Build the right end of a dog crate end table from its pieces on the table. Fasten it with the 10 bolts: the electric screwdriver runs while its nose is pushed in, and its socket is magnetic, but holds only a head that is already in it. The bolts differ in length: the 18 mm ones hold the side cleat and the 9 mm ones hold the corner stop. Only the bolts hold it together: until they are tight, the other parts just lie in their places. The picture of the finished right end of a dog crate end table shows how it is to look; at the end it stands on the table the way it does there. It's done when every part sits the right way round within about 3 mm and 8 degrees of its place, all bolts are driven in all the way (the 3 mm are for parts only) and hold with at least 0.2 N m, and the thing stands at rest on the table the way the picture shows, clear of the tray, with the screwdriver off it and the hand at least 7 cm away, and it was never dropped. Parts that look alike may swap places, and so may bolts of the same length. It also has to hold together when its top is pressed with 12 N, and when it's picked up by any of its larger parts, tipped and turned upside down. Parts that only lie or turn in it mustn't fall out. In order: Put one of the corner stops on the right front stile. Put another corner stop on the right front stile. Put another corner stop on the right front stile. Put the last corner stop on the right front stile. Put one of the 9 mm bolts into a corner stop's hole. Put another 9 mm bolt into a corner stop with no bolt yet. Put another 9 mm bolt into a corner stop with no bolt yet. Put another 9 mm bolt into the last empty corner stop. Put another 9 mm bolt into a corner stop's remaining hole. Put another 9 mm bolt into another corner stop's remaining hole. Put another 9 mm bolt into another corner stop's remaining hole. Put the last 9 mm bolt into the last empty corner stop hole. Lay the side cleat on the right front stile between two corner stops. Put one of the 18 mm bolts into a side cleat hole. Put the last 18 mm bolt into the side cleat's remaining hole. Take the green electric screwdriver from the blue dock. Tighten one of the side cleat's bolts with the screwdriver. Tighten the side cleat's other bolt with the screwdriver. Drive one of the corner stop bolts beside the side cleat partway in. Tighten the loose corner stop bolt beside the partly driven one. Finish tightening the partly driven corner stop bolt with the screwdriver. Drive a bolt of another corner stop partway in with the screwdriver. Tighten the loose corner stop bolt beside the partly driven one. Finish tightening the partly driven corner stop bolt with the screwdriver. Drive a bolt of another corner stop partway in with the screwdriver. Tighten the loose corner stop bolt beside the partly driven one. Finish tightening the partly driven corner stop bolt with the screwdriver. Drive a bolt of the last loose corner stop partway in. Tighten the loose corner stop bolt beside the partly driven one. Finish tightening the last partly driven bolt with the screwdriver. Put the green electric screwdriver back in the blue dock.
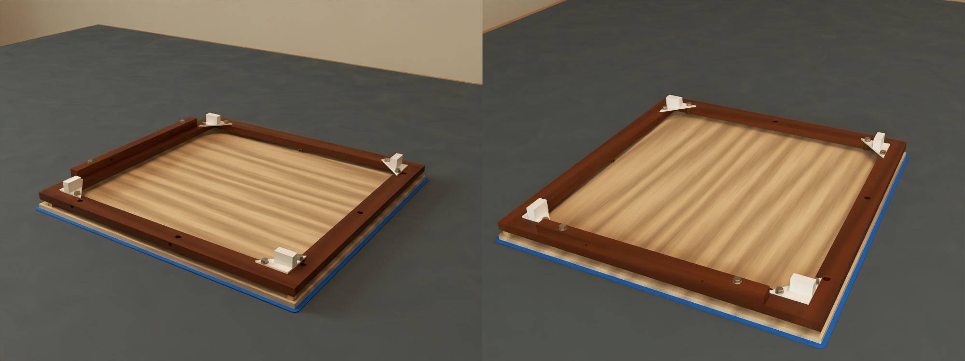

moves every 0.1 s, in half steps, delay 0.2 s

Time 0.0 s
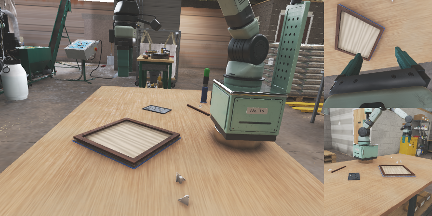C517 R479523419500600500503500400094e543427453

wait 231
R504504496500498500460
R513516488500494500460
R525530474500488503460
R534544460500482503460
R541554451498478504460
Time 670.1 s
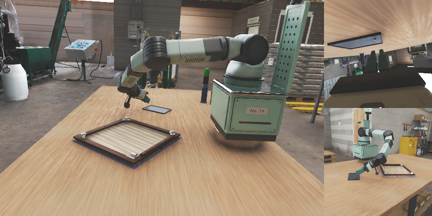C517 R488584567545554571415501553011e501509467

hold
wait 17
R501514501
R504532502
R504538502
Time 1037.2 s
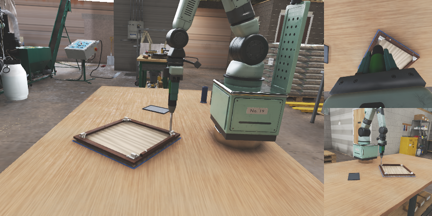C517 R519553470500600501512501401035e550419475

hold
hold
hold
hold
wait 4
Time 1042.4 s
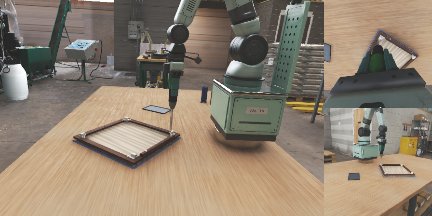C517 R520549472500600500513500401035e554417476

R511482599
R512484604
R510482605
R512482604
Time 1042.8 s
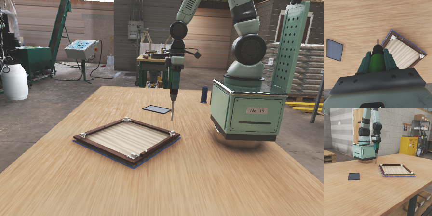C517 R522545491500600500513500401035e560415485

R513482602
R518484604
R523484604
R526482601
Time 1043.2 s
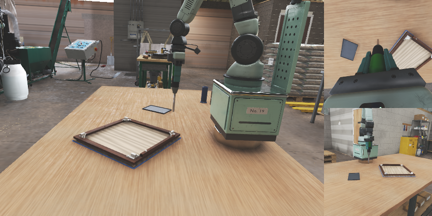C517 R524541514500600500513500401035e564414493

R530480600
R538482599
R545482601
R546482596
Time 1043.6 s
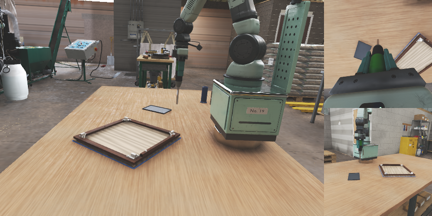C517 R531538536500600500513500401035e567415500

R546482594
R551484592
R551486590
R552486591
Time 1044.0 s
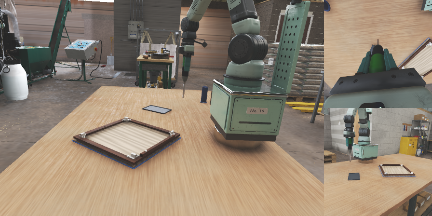C517 R541534557500600500513500401035e570416508

R551484590
R552482591
R553480590
R556480587
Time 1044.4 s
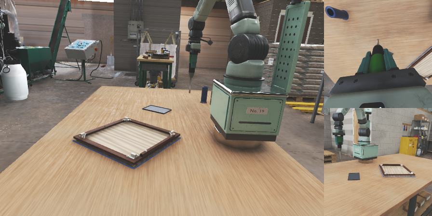C517 R552531577500600500513500401035e572419517

R556480584
R556480584
R558478586500502500500
R561474586
